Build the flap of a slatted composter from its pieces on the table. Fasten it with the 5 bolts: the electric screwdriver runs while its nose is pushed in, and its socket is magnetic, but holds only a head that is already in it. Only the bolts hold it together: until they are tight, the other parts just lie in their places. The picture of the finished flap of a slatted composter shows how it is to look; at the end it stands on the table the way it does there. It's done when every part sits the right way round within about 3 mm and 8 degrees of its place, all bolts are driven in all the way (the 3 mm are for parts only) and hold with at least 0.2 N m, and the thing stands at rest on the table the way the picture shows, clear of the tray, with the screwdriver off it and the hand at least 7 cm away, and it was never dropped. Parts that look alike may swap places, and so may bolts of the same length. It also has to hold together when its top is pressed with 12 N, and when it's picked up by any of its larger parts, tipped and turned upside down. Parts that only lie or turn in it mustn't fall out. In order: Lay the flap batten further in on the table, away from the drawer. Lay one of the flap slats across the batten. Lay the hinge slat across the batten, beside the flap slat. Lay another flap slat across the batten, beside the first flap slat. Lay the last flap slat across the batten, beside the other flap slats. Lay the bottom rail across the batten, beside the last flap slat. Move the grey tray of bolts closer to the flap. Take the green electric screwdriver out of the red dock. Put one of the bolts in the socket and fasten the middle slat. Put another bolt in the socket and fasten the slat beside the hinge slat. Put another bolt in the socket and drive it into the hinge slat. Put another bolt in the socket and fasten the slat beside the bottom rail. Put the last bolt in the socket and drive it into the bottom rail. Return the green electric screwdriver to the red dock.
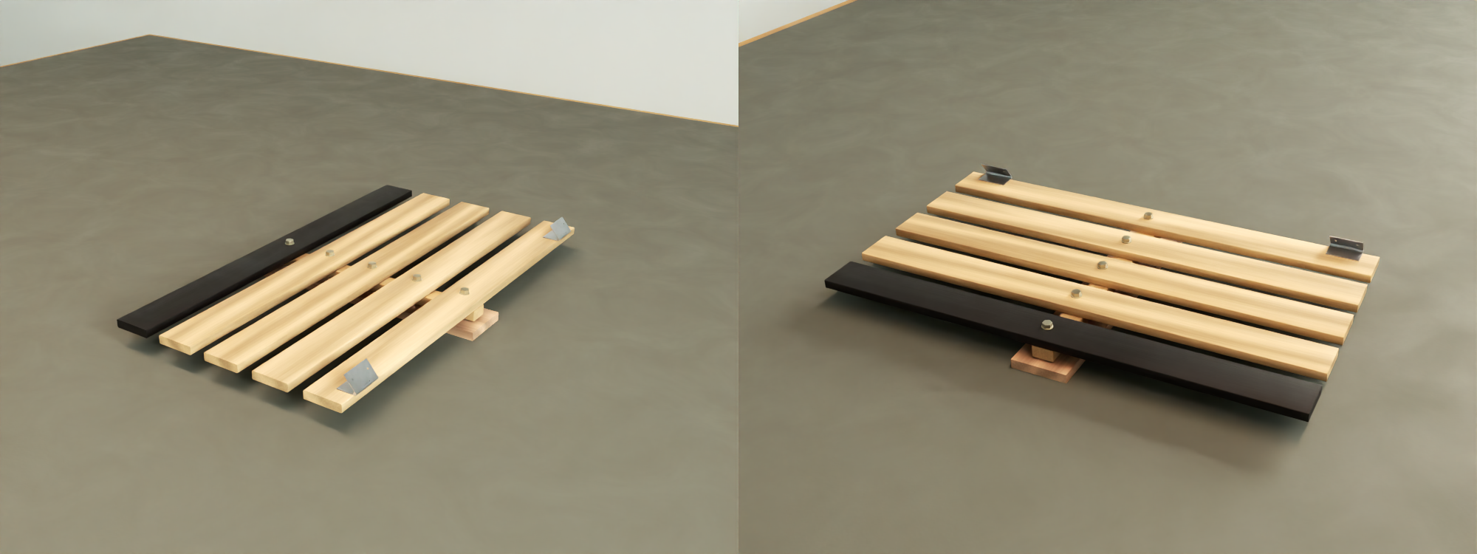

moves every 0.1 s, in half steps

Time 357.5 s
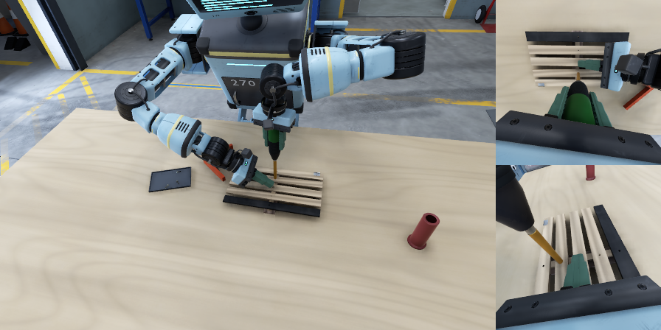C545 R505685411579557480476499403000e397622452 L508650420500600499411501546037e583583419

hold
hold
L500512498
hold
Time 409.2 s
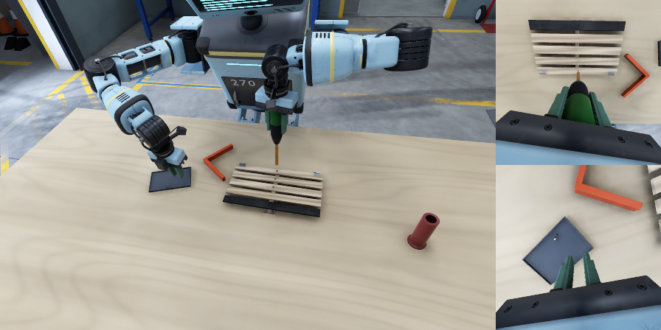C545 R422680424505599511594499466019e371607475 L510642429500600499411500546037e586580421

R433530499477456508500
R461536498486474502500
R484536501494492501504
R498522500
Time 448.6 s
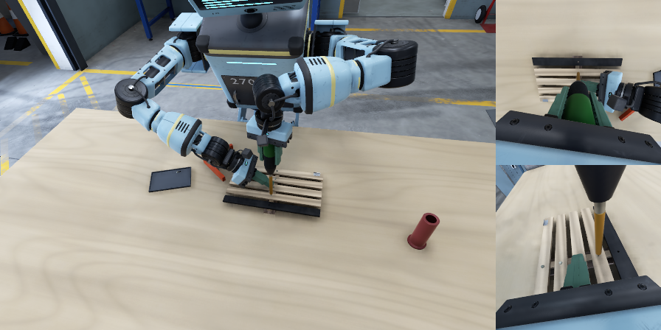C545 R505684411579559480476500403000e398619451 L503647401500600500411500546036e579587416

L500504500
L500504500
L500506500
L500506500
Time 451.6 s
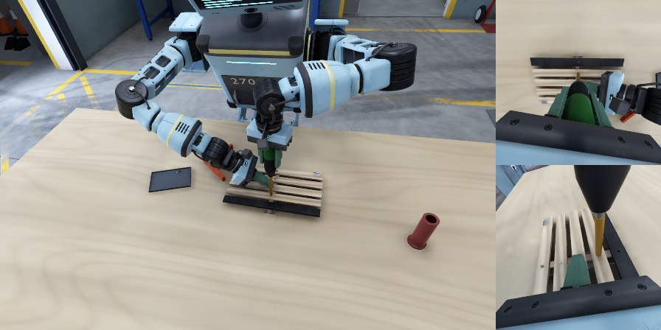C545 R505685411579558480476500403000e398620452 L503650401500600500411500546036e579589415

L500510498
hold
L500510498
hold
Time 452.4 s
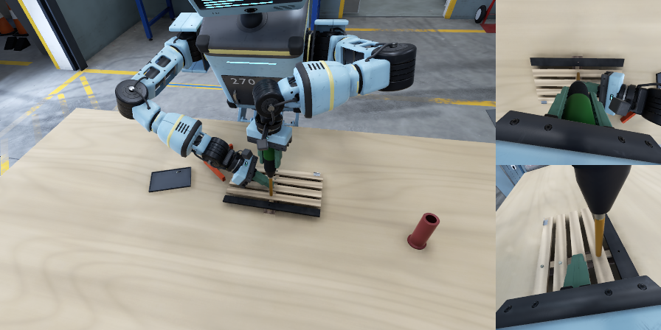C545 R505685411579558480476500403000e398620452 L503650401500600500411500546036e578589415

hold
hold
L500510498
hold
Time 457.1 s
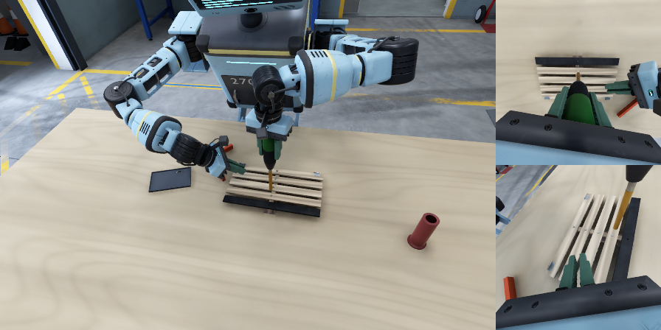C545 R480674420568569525535499406007e387625460 L503642401500600500411500546036e579585416

R455504524494426515503e541484465
R453506522492426514500 Le502494502
R451508521490426514500
R450508519488426512500
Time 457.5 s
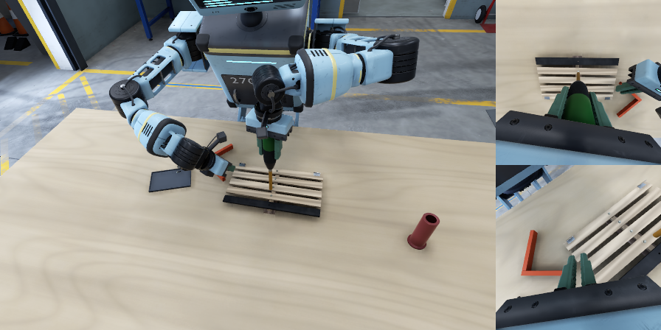C545 R470675425540577549578499438010e395620454 L503642401500600500411500546036e579584416

R450510519488426510500
R450506515485426509500
R449506513483426507505
R449506513485426505500e507478493
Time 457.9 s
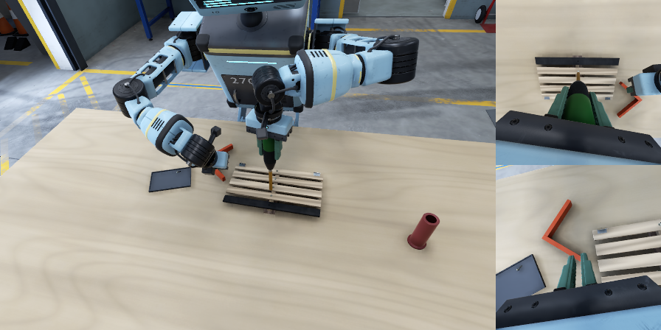C545 R459676428507584553599499487015e399618451 L503642401500600500411500546036e578585416

R451506510484428503500
R453504508484428499500
R452502506485426496500
R454504506485426494500e478480512
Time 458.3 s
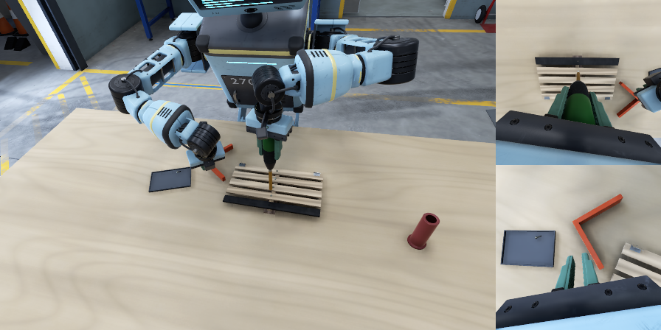C545 R448677430483590540591499541015e397614452 L503642401500600500411500546036e579585416

R456506505486428492500
R456506503486428492500
R458504505488428490500
R460502505492428487500e453486534
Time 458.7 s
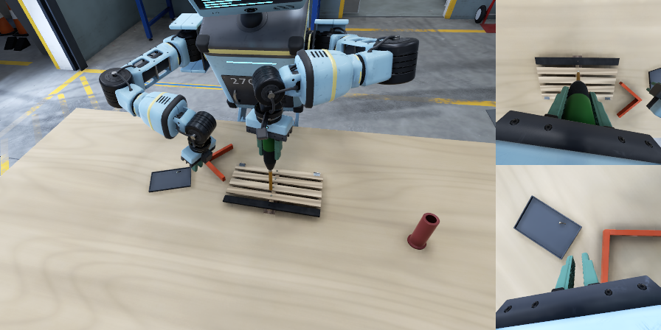C545 R439678431474595518557500582015e389611457 L503642401500600500411500546036e579585416

R461504507494428487505
R463506506493428485500
R463508508495428485500
R465506508499428484500
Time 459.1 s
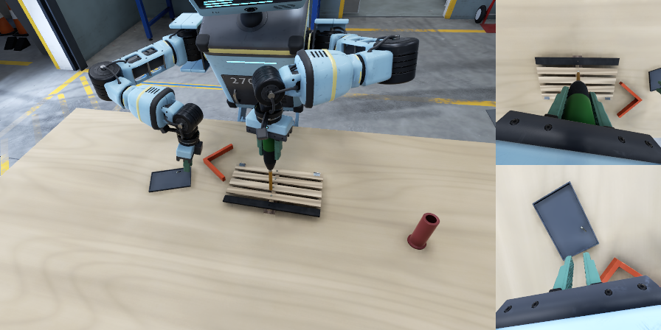C545 R431679432479598501506500600020e378610467 L503642401500600500411500546036e579585416

R465504510501428484500e451494557
R463502510503428483500
R464502512504428485500
R464504514506428485500
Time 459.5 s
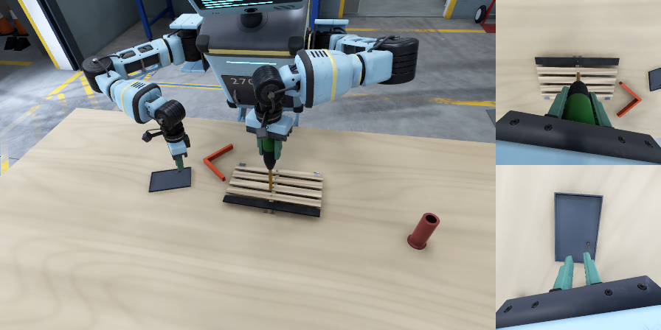C545 R423680434492600496454500589020e368610479 L503642401500600500411500546036e579585416

R466510514508432486500
R467520512509438490500
R475530510507452493500e490506522
R487536506503474495500
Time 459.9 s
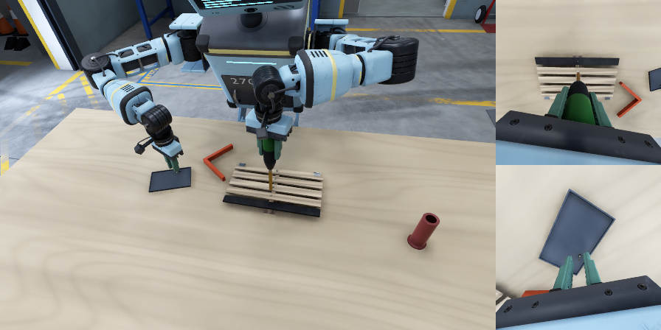C545 R417685437500600500423500564020e363611488 L503642401500600500411500546036e579585416

R496530501
R500518500
hold
hold
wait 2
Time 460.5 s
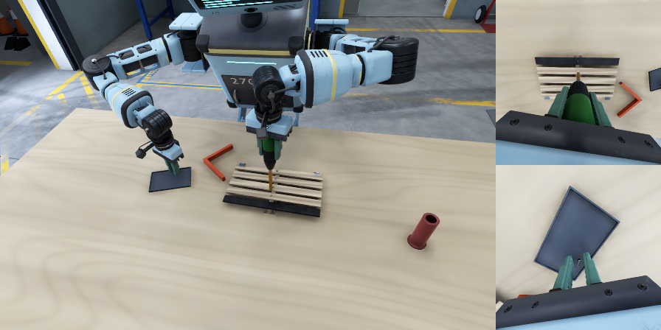C545 R417688437501600500422501563020e363613488 L503642401500600500411500546036e578585416

hold
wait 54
R500500500500500500496
R502502502500498500500
R502504502500496500497
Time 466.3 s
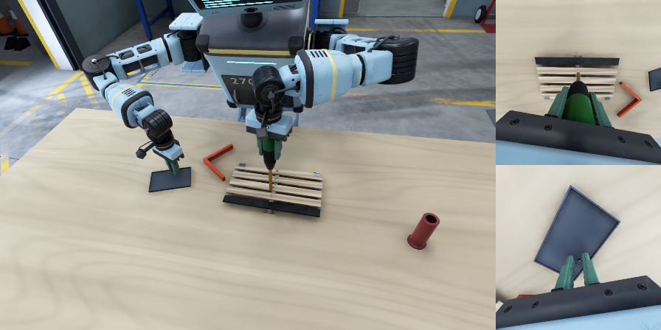C545 R418688437501600500422501562013e363613488 L503642401500600500411500546036e578585416

R502506500500496500500
R500506498500496500500
R500508500
R500508500
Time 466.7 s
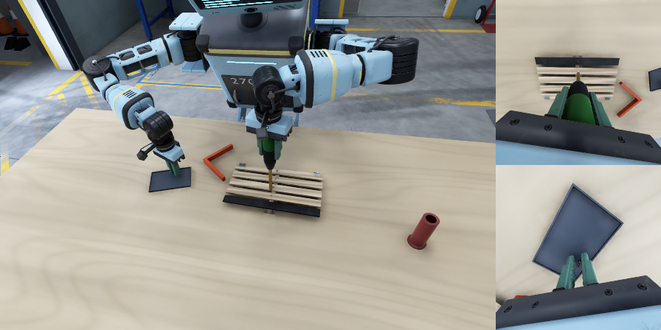C545 R418690437501600500420500560013e363613488 L503642401500600500411500546036e578585416

R500510500
R500510500500500500503
R500508500
R502506500500500500497
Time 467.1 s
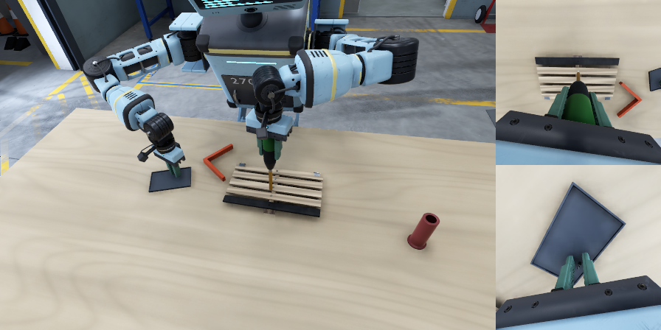C545 R418691436500600500420500561015e363614487 L503642401500600500411500546036e578585416

R500500500
hold
hold
hold
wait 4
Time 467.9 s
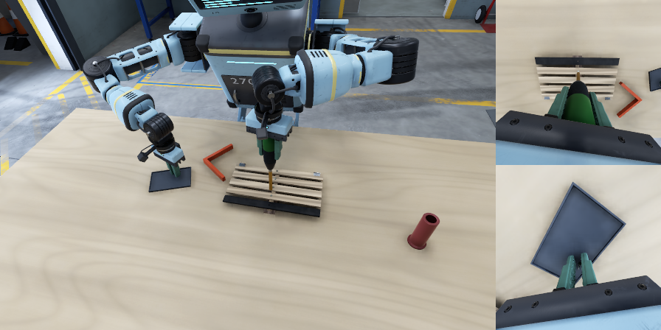C545 R418691436500600500420500560012e363614487 L503642401500600500411500546036e578585416

R500500502500500500488
hold
hold
hold
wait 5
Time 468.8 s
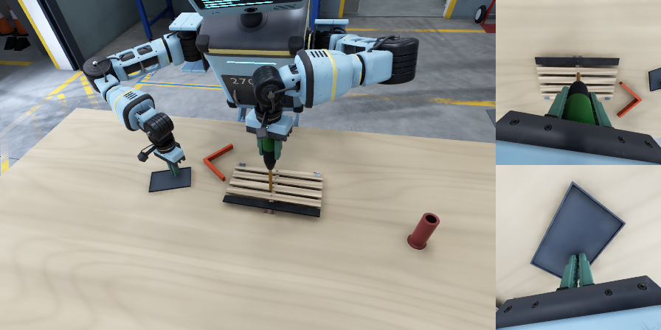C545 R418691437500600500420500560005e363614487 L503642401500600500411500546036e578585416

R497500494
R494500489
R489500486
R487500484
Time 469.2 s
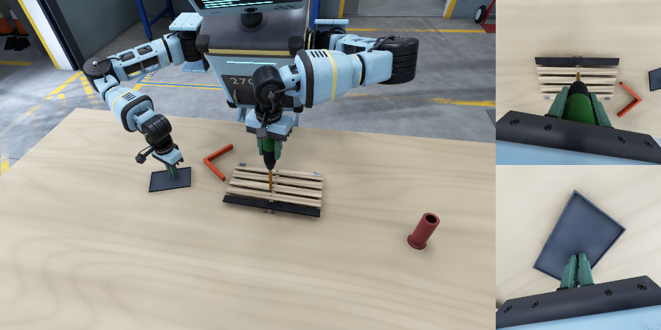C545 R416691434500600500420500561005e364614487 L503642401500600500411500546036e578585416

R487500484
R489500486
R492500491
hold
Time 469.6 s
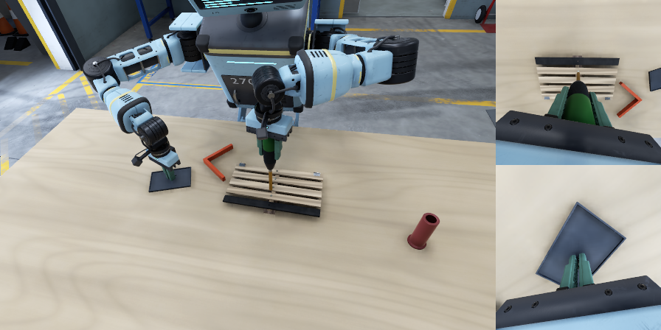C545 R414691432500600500420500560005e364614486 L503642401500600500411500546036e578585416

hold
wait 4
R500500500500500500514
R500500500500500500508
hold
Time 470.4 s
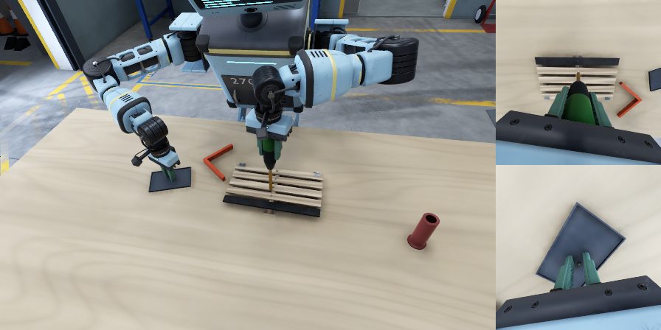C545 R414691432500600500420500560013e364614487 L503642401500600500411500546036e578585416

hold
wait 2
R500498500500500500503
R502494500500502500500
R502486502500506500500
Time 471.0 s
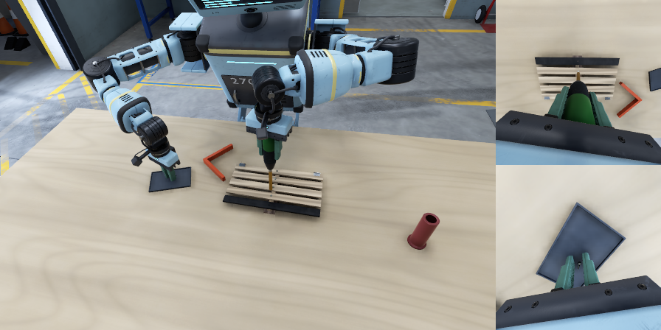C545 R414691432500600500421500561016e364614486 L503642401500600500411500546036e578585416

R505486503500512500500
R505492507500520500500
R508496509500526500500
R510498509500530500503
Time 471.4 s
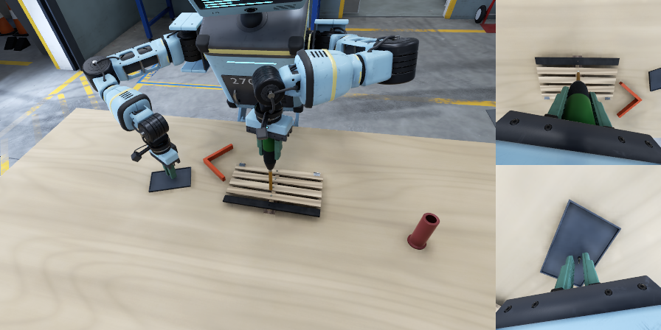C545 R415689433500600500430500571016e364614487 L503642401500600500411500546036e578585416

R512498508500530500500
R512498508500528500500
R509498507500526500500
R507498505500524500500e501494496
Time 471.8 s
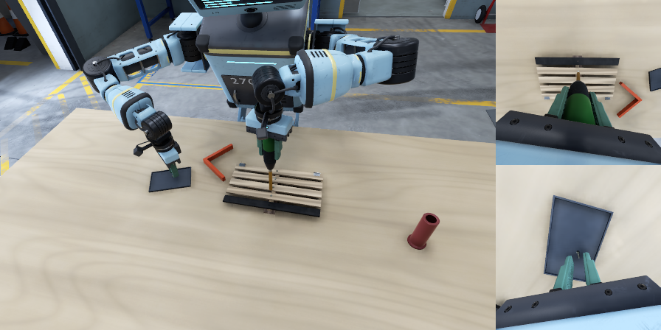C545 R417688434500600500447500585019e364614487 L503642401500600500411500546036e578585416

R505500503500516500500
hold
R500498502500502500500
hold
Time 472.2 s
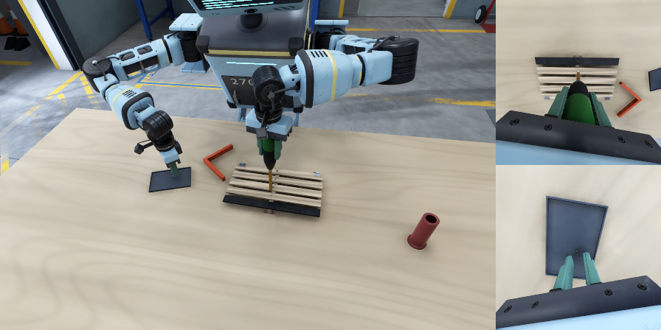C545 R418688435500600500453500588019e364614486 L503642401500600500411500546036e579585416

R500500500
hold
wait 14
R500500500500500500497
R500502500
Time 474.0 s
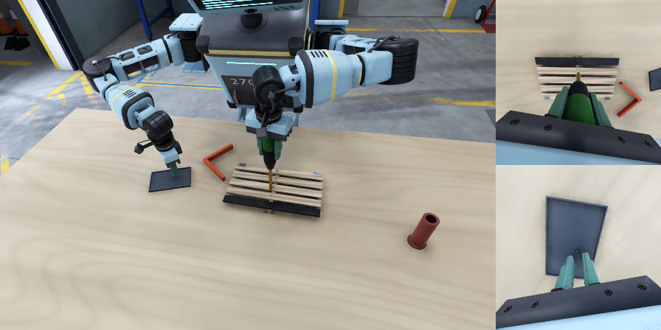C545 R418688435500600500453500588016e364614486 L503642401500600500411500546036e579585416

R502502500500502500497
R502504500500504500500
R500504500500504500497
R500504500
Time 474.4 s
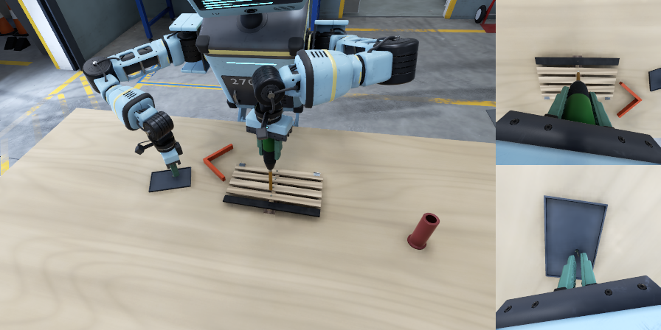C545 R418689435500600500455500589010e364614486 L503642401500600500411500546036e579585416

R500504500500502500500
R500506502
R500508502
R500508500
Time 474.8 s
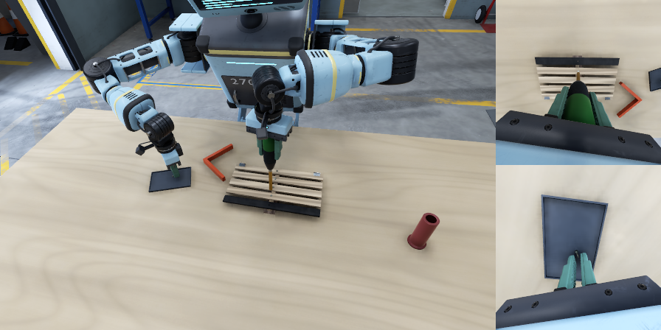C545 R418690435500600500456500590010e364615486 L503642401500600500411500546036e579585416

R500510498
R500510500
R500508500
R500500500
hold
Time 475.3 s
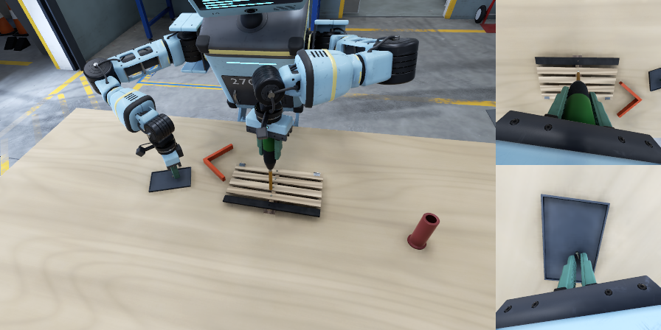C545 R418691435500600500456500590010e364615486 L503642401500600500411500546036e579585416

hold
hold
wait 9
R500500502500500500490
hold
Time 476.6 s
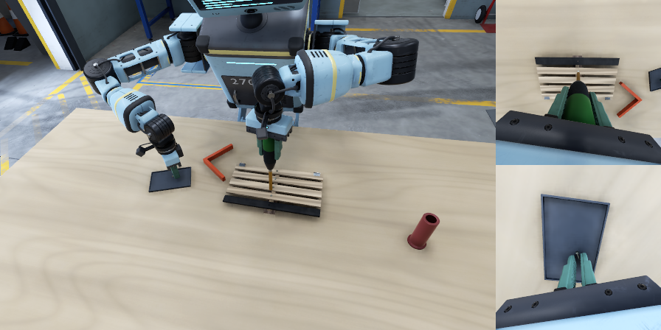C545 R418691435500600500456500590008e364615486 L503642401500600500411500546036e579585416

hold
hold
hold
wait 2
R500482500500502500500
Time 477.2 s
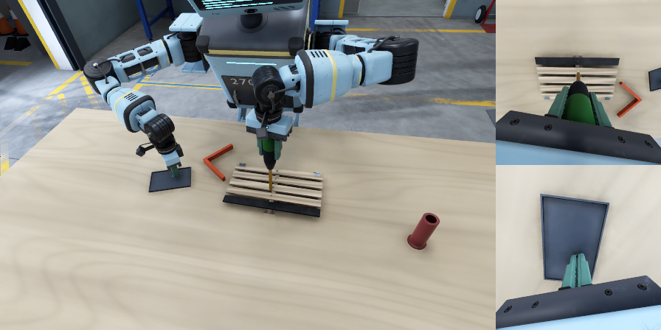C545 R418691435500600500456500590001e364615486 L503642401500600500411500546036e579585416

R500456500500504502500
R502448498497522509500
R505460495495548517500
R507474495496564523500
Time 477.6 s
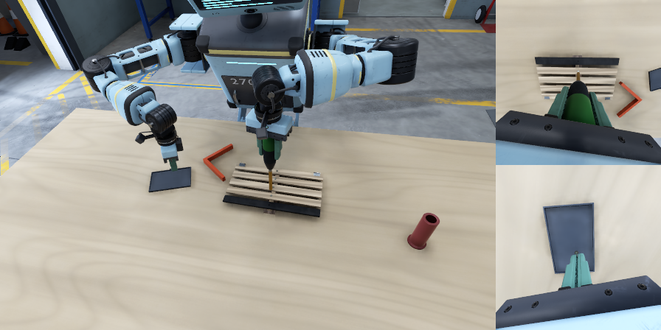C545 R419682434491600499479500598001e365612484 L503642401500600500411500546036e578585416

R507480495496568525500e528484453
R505486495500568526500
R508490499504568526500
R508492501506568525500
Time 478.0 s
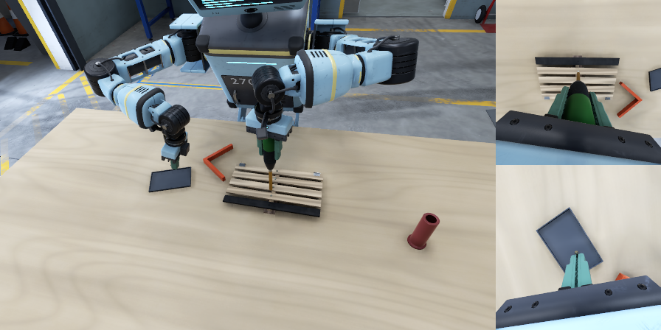C545 R420679434474596509530499596001e372610473 L503642401500600500411500546036e578585416

R508492501508568523500e541498453
R509492503512568522500
R511492502516568520500e540496461
R514494502519568517500e538486463
